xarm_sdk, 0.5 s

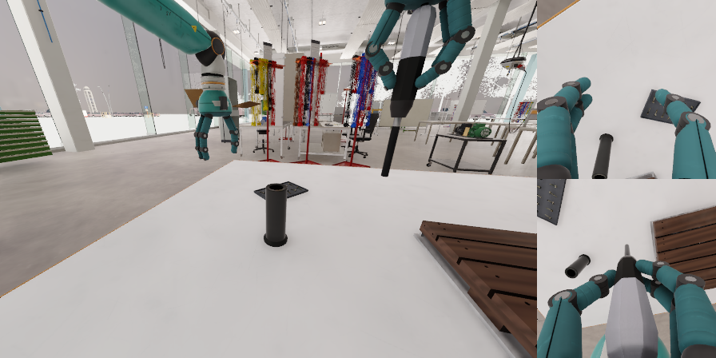R 535 -52 284, 0 -1 -100, -7 -100 1, 19, tips 0 -18 143, 12 19 145, -12 18 146. L 613 333 143, 1 -1 -100, 93 -37 2, 81, tips 0 46 151, 12 -52 152, -12 -52 152. Base. Head 20 20. Camera 189 32 236, 88 33 -34, 35 -94 0
right.set_servo_cartesian([535.1, -52.3, 283.6, 179.5, -0.3, -4.2])
right.set_gripper_position(127)
right.move_thumb(0.0, -17.7, 143.3)
right.move_index(11.5, 18.6, 145.3)
right.move_middle(-11.5, 17.9, 145.5)
left.set_servo_cartesian([613.4, 333.4, 143.2, 179.0, 0.2, 68.4])
left.set_gripper_position(546)
left.move_thumb(0.0, 46.0, 151.0)
left.move_index(11.5, -52.0, 152.0)
left.move_middle(-11.5, -52.3, 151.9)
base.move(0.0, 0.0, 0.0)
head.move(20.3, 20.0)

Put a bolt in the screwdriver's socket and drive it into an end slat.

right.set_servo_cartesian([498.2, -153.5, 288.0, 179.4, -0.1, -2.8])
right.set_gripper_position(26)
right.move_thumb(0.0, 8.2, 130.2)
right.move_index(11.5, -3.3, 136.3)
right.move_middle(-11.5, -1.9, 138.0)
left.set_servo_cartesian([640.0, 244.5, 91.5, 176.4, 0.0, 58.6])
left.set_gripper_position(247)
left.move_thumb(0.0, 21.2, 142.3)
left.move_index(11.5, -27.8, 145.9)
left.move_middle(-11.5, -28.1, 145.8)
base.move(-0.2, -0.1, 0.0)
head.move(20.2, 20.0)
